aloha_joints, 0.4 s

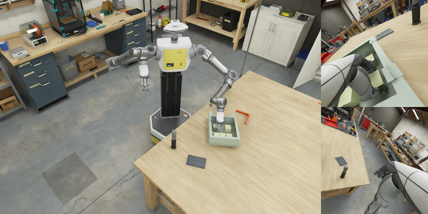R joints 71 72 -28 105 -104 99 -137, 576 -277 521, 0 0 -100, 100 0 0, 104, tips 9 -10 133, 25 112 135, 7 113 135, -11 113 131. L joints 23 54 -46 103 31 -49 46, 631 314 43, -1 -8 -100, -99 15 -1, 40, tips 14 -23 134, 27 -79 135, 8 -80 135, -12 -47 60. Torso joints 772. Base. Camera 1958 -278 1554, -73 5 -68, 9 100 -1
[0.407, 0.935, -0.796, 1.792, 0.545, -0.859, 0.806, 0.39, 0.014, -0.023, 0.134, 0.027, -0.079, 0.135, 0.008, -0.080, 0.135, -0.012, -0.047, 0.060, 1.246, 1.264, -0.483, 1.840, -1.812, 1.736, -2.393, 1.00, 0.009, -0.010, 0.133, 0.025, 0.112, 0.135, 0.007, 0.113, 0.135, -0.011, 0.113, 0.131, 0.772, 0.000, 0.000, 0.000]

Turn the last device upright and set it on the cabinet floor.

[0.403, 0.929, -0.796, 1.785, 0.538, -0.855, 0.807, 0.19, 0.019, -0.062, 0.120, 0.023, -0.056, 0.129, 0.005, -0.056, 0.127, -0.012, -0.047, 0.060, 1.246, 1.263, -0.484, 1.839, -1.813, 1.735, -2.394, 1.00, 0.009, -0.010, 0.133, 0.025, 0.112, 0.135, 0.007, 0.113, 0.135, -0.011, 0.113, 0.131, 0.772, 0.000, 0.000, 0.000]
